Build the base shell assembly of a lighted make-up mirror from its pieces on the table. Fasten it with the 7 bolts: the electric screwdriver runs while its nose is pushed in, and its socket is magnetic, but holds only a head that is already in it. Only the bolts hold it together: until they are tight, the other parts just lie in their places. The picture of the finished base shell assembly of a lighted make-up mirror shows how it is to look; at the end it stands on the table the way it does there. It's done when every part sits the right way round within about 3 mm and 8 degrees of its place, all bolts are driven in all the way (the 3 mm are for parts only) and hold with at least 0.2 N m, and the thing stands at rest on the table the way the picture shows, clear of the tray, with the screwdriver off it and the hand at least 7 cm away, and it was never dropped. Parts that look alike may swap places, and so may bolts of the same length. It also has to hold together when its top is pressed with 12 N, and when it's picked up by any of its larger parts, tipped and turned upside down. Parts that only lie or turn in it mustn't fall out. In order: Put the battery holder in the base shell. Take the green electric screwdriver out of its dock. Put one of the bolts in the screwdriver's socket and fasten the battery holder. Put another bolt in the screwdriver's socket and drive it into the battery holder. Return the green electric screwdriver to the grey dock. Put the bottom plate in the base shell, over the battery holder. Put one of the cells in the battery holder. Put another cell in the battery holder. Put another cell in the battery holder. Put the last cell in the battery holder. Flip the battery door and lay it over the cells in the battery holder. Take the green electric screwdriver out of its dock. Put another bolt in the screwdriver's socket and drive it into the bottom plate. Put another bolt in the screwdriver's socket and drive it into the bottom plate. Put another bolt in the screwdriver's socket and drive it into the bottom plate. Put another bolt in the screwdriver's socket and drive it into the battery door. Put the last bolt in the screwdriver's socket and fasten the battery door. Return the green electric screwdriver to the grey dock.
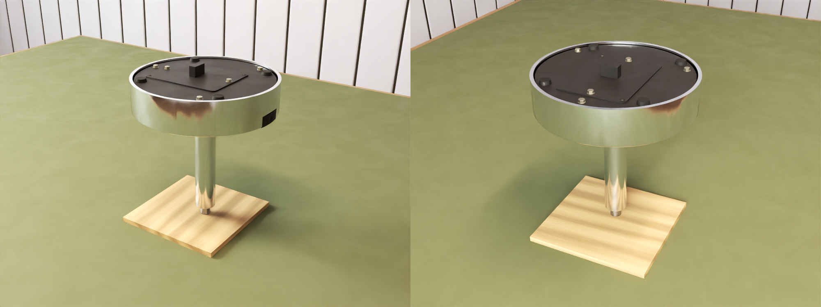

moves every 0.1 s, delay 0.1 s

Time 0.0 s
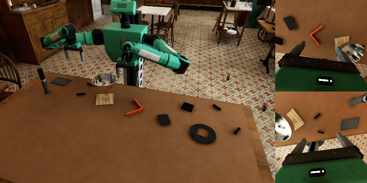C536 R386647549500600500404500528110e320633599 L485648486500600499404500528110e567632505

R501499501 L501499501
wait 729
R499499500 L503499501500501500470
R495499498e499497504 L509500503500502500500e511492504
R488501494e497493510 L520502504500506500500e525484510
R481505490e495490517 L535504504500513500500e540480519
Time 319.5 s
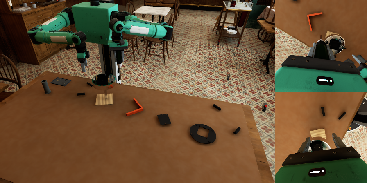C536 R402653531501600499490501600078e314607569 L465628509501600499402501482033e541597554

R448497518 L448500513
R449499517 L450504511e466500473
R453502516e462505524 L458509509
R459505514 L468512508e476504484
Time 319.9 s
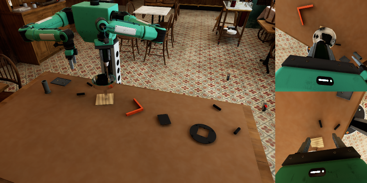C536 R380652537501600499490501600078e294607579 L444630514501600499402501482033e527598543

R471507510 L483512505
R482504506 L494508503
R492504505 L500506503
hold
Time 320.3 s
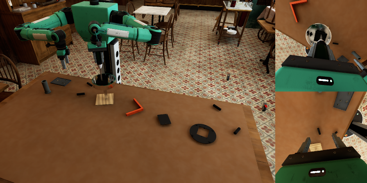C536 R369655541501600500490500600078e287608585 L437635516500600499402500482033e525599541

hold
hold
hold
hold
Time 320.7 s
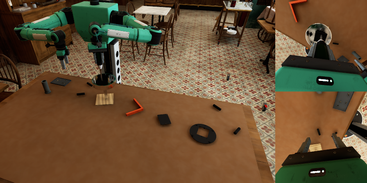C536 R369655541500600500490500600078e287608585 L437635516500600499402500482033e525599541

hold
hold
hold
hold
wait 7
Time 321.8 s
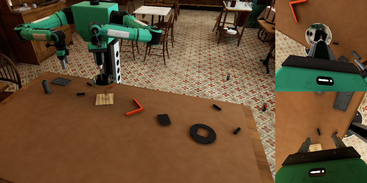C536 R369655541500600500490500600078e287608585 L437635515500600499402500482033e525599541

hold
hold
hold
hold
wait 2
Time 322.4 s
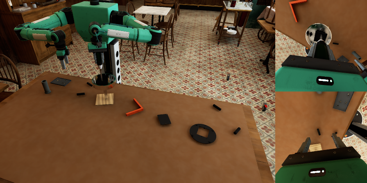C536 R369655541500600500490500600078e287608585 L437635516500600499402500482033e525599541

hold
hold
hold
hold
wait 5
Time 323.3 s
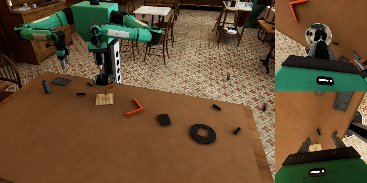C536 R369655541500600500490500600078e287608585 L437635516500600499402500482033e525599541

hold
hold
hold
hold
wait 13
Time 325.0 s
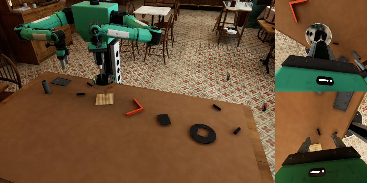C536 R369655541500600500490500600078e287608585 L437635516500600499402500482033e525599541

hold
hold
hold
hold
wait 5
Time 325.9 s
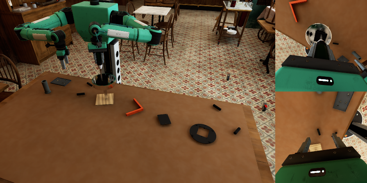C536 R369655541500600500490500600078e287608585 L437635516500600499402500482033e525599541

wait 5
L500500502
L500504501
L500507501
L499508502
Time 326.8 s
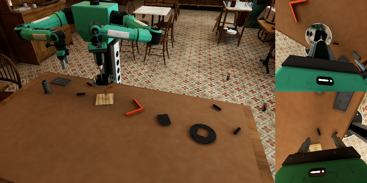C536 R369655541500600500490500600078e287608585 L437637515500600499402500482033e525600541

L499506502
hold
hold
hold
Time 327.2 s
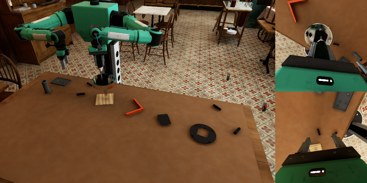C536 R369655541500600500490500600078e287608585 L437640516500600499402500482033e525601541

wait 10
L500499502
L500502503
L500503503
hold
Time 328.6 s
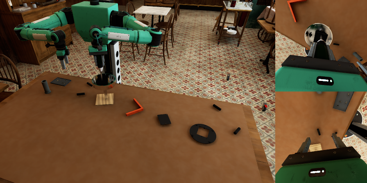C536 R369655541500600500490500600078e287608585 L437641516500600499402500482033e526602542

hold
hold
hold
hold
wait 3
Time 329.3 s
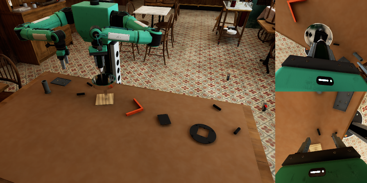C536 R369655541500600500490500600078e287608585 L437641516500600499402500482033e526602542

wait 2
L499499501
L499500500
L499501501
L499503502
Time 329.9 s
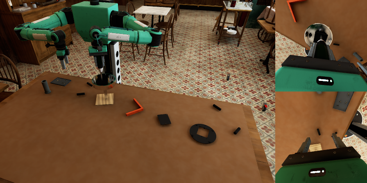C536 R369655541500600500490500600078e287608585 L437641516500600499402500482033e525602542

L499505502
L499505502
L499505502
L499505502
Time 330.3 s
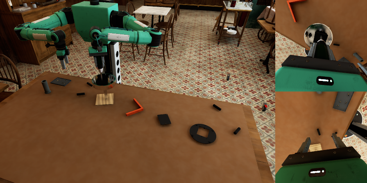C536 R369655541500600500490500600078e287608585 L437642516501600498402500482033e525602541

hold
hold
L500504502
hold
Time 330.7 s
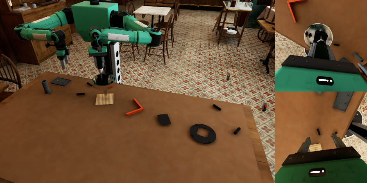C536 R369655541500600500490500600078e287608585 L437642516501600498402501482033e525602541

L500504502
hold
hold
L500504501
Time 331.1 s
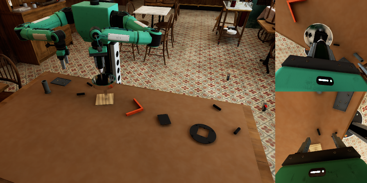C536 R369655541500600500490500600078e287608585 L437643516501600498402500482033e525602542

hold
hold
hold
hold
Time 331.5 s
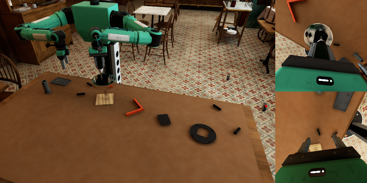C536 R369655541500600500490500600078e287608585 L437643516500600499402500482033e525603542

hold
L499504502
hold
hold
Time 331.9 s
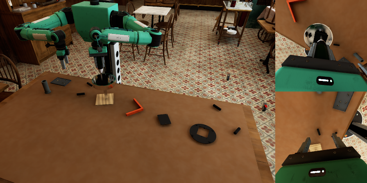C536 R369655541500600500490500600078e287608585 L437643516501600498402500482033e525603542

hold
hold
hold
hold
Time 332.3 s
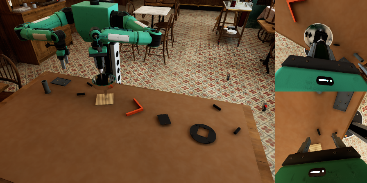C536 R369655541500600500490500600078e287608585 L437643516501600498402500482033e525603542

hold
L500504501
hold
hold
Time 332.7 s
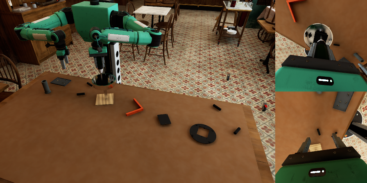C536 R369655541500600500490500600078e287608585 L437643516501600499402500482033e525603542

hold
hold
hold
hold
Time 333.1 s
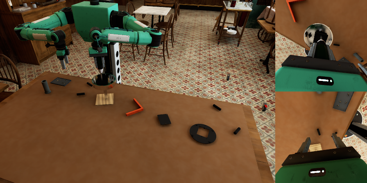C536 R369655541500600500490500600078e287608585 L437643516500600499402500482033e525603542

hold
hold
hold
hold
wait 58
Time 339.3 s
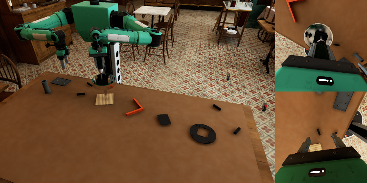C536 R369655541500600500490500600078e287608585 L437643516500600499402500482033e525603542

hold
hold
hold
hold
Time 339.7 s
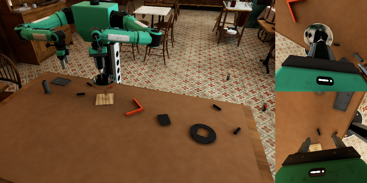C536 R369655541500600500490500600078e287608585 L437643516500600499402500482033e525603542

hold
hold
hold
hold
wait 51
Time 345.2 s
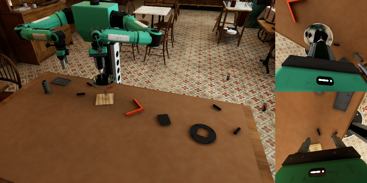C536 R369655541500600500490500600078e287608585 L437643516500600499402500482033e525603542

hold
hold
hold
hold
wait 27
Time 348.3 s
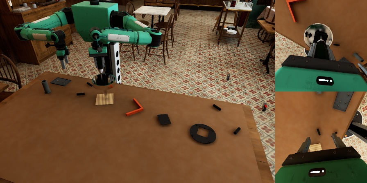C536 R369655541500600500490500600078e287608585 L437643516500600499402500482033e525603542

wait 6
R498499501 L500502502
R494496502 L499496502
R487492505 L499488501
R475488509 L498479501
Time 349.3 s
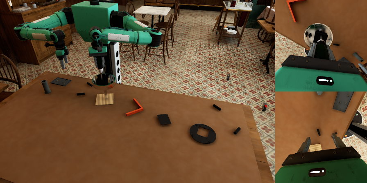C536 R365653542500600500490500600078e285607586 L437640515501600499402500482033e525602541

R464486513 L492470503
R456486515 L476470508
R451489516 L462476511e467478481
R450491515 L452483512e460475480
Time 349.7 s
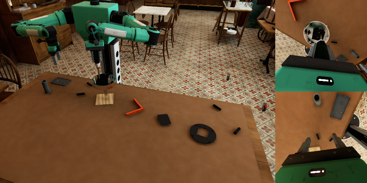C536 R349648547500600500490500600078e272604599 L429631518500600499402500482033e517596536

R450492516e473496539 L449488512
R452493518 L448494512500500500500e451494482
R451493518e477500541 L448497512
R450491517 L448497512
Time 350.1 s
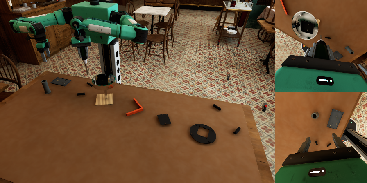C536 R328646554501600500490500600078e261603617 L406628522501600499402501482033e497591529

R451492517 L450501513
R452495516 L451505514
R453495515 L450506513
R453495515e491494537 L450507511
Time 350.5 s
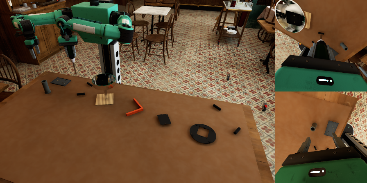C536 R306643560501600500490500600078e254601636 L384630528501600499402501482033e475591525

R452495515 L450508511
R451496515500500501500 L451510512
R451498516 L451512513
R451498516 L450511514
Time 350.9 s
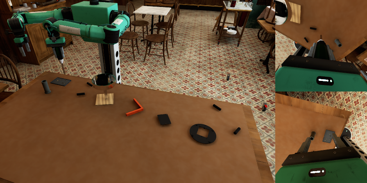C536 R285642566501600500490500600078e251599653 L362635532501600499402501482033e454592527

R452500516 L450512514e451504512
R452501516e500497526 L452514513
R453502515 L453514512
R457504513 L454516513
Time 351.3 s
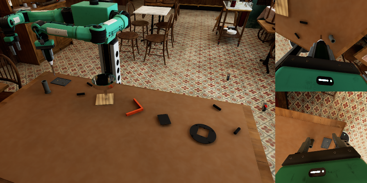C536 R263643573501600500490500600078e251597665 L340641538501600499402501482033e433593533

R464507512 L455520514
R475505508 L457518512
R487504505 L463515510
R497501502 L476511507
